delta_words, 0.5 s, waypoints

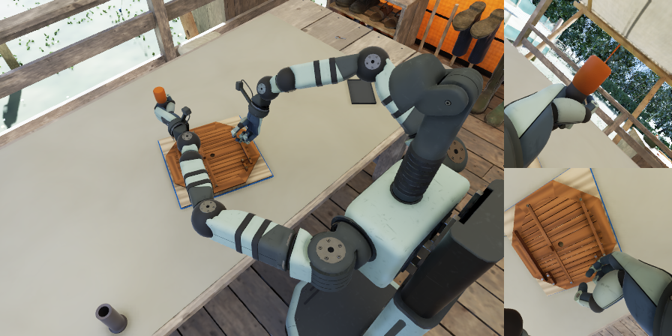R -87 854 784, -75 40 -52, 30 92 27, 6, tips 15 26 91, 15 53 92, 5 37 62, -8 34 55. L -296 775 908, 10 -7 99, 100 1 -10, 0, tips 30 -53 86, 17 -31 58, 5 -30 57, -8 -29 52. Base. Camera 994, -3 79 62, 100 4 0

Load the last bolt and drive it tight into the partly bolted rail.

R right 0 tipaway 0 open 1t500500500i500500500m500500500r500500500 L left 1 down 20 away 1 tipnear 1 open 1t499498499i501492490m500490492r499490494 B500500500
